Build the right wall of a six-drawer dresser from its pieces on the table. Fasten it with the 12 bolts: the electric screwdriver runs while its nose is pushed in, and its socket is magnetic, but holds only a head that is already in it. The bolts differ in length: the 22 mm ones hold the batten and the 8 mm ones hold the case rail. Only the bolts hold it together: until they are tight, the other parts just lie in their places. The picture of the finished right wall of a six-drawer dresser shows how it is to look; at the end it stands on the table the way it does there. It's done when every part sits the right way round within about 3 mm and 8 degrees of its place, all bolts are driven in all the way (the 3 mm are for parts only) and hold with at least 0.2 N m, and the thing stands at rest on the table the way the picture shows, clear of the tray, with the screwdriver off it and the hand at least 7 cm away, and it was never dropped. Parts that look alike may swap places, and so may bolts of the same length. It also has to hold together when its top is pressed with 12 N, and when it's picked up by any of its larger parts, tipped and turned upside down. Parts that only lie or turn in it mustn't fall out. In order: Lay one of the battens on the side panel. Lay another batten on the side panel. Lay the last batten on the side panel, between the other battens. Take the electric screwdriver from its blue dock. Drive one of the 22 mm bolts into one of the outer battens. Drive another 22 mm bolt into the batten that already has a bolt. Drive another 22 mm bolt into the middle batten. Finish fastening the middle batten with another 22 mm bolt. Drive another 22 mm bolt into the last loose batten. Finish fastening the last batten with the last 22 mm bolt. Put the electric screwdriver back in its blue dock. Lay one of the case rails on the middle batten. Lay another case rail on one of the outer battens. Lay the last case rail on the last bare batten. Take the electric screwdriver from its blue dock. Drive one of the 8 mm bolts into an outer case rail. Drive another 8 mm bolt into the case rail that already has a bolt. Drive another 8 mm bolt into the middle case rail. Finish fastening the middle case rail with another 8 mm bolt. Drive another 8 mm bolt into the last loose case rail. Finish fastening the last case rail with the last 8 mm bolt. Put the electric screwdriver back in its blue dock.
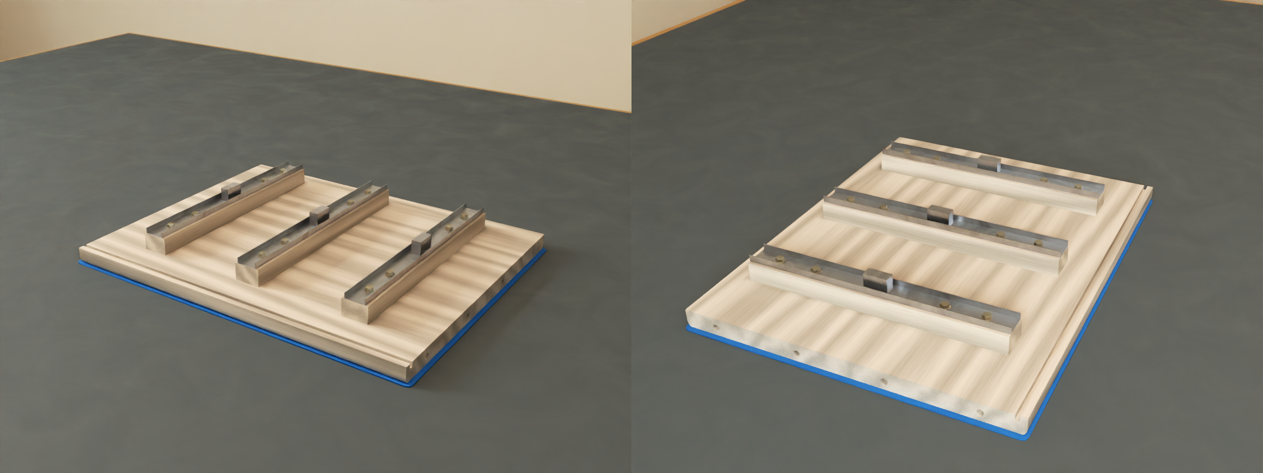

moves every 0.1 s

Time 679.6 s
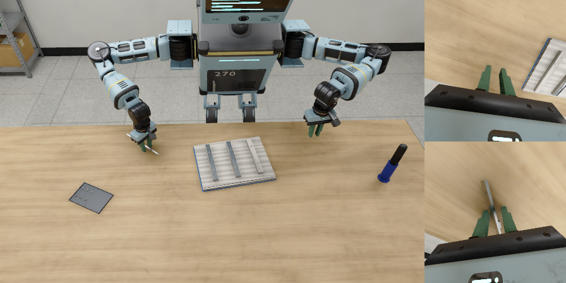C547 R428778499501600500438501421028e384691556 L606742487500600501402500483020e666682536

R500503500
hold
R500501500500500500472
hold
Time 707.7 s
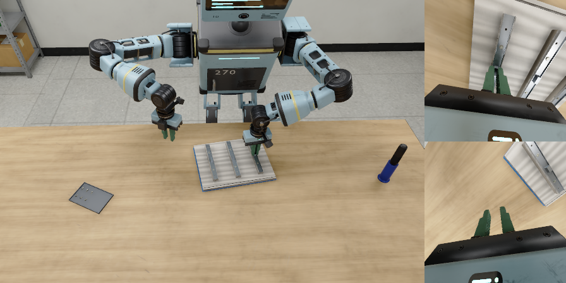C547 R458743483500600500591500459022e396672526 L547768485501600501402501482007e618684495

hold
hold
hold
hold
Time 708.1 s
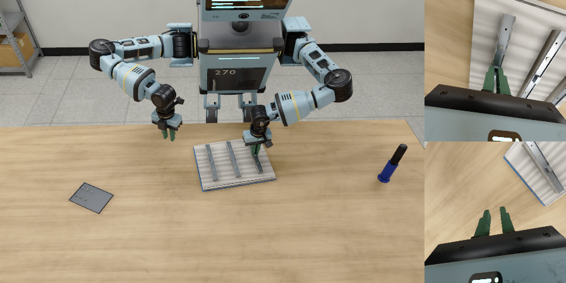C547 R458743483500600500591500459022e396672526 L547768485501600500402501482007e618684495

hold
hold
hold
hold
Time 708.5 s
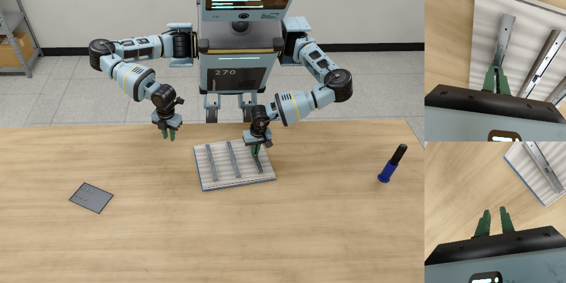C547 R458743483500600500591500459022e396672526 L547768485501600500402501481007e618684495

hold
hold
hold
L499501500500500500514
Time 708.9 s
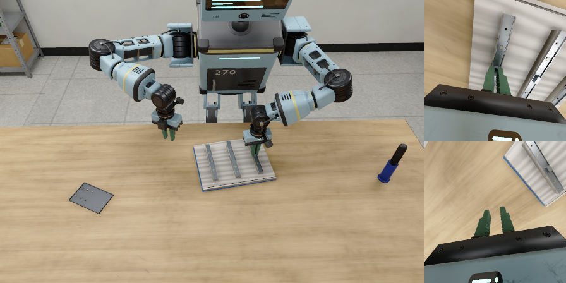C547 R458743483500600500591500459022e396672526 L547768485501600501402501482007e618684495

L499501500500500500513
hold
hold
hold
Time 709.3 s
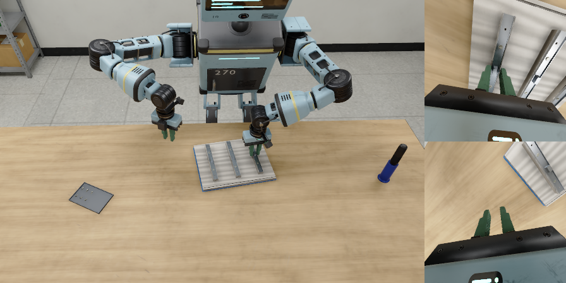C547 R458743482500600500591500459022e396672526 L547768485501600501402501482020e618684495

hold
L500496500e500494500
L500486500
L501474500500500500534
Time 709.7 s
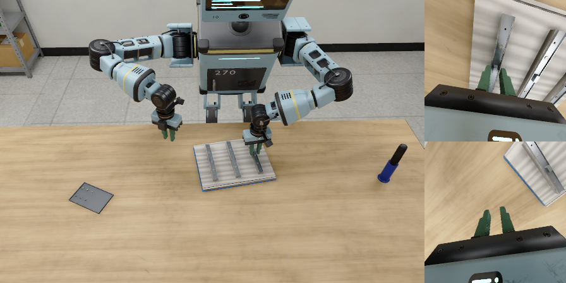C547 R458743482500600500591500459022e396672526 L547766485501600500402501482020e618682495

L505464499
L512459498e516475509
L523459496500501500500
L532460494
